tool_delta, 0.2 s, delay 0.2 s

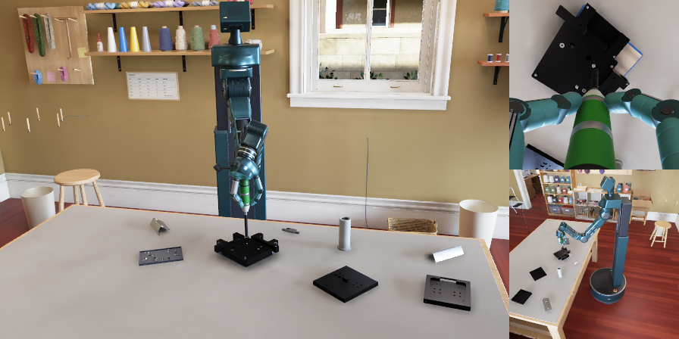R -47 600 1517, 0 100 1, 64 -1 77, 24, tips 0 -21 150, 17 10 150, -18 10 150. Base. Camera 1548, -1 30 95, 100 3 0

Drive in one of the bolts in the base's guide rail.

R500500504501499500485t500519490i473488482m528487481 B500500500
